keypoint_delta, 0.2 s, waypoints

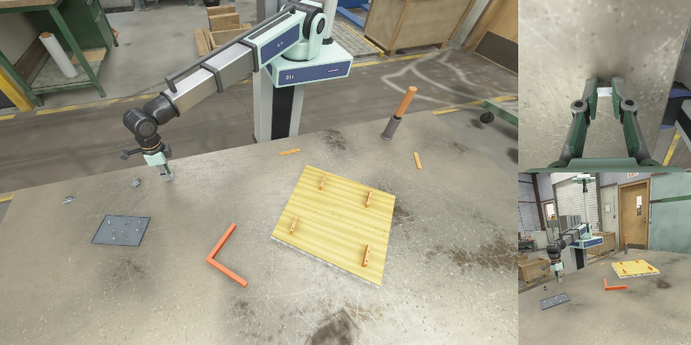R -338 647 527, 0 100 0, -23 0 97, 17. Base. Camera 670, -1 77 64, 100 1 0

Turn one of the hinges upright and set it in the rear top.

R509485498497500508504500490
